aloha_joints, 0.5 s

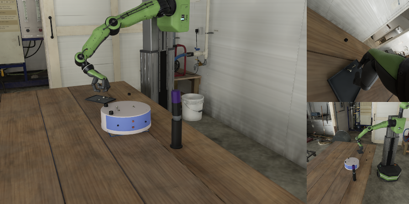R joints -55 65 34 71 30, 71 -659 37, 19 -14 -97, 81 57 8, 4, tips 18 33 106, 18 61 108, 6 43 74, -10 40 66. Torso joints 717. Base. Camera 1422 -1626 508, -66 68 -31, 72 70 -1
[-0.959, 1.128, 0.597, 1.234, 0.519, 0.04, 0.018, 0.033, 0.106, 0.018, 0.061, 0.108, 0.006, 0.043, 0.074, -0.010, 0.040, 0.066, 0.717, 0.000, 0.000, 0.000]

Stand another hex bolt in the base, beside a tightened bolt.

[-0.980, 1.126, 0.644, 1.200, 0.453, 0.04, 0.018, 0.033, 0.107, 0.018, 0.061, 0.108, 0.006, 0.044, 0.075, -0.010, 0.040, 0.066, 0.717, 0.000, 0.000, 0.000]
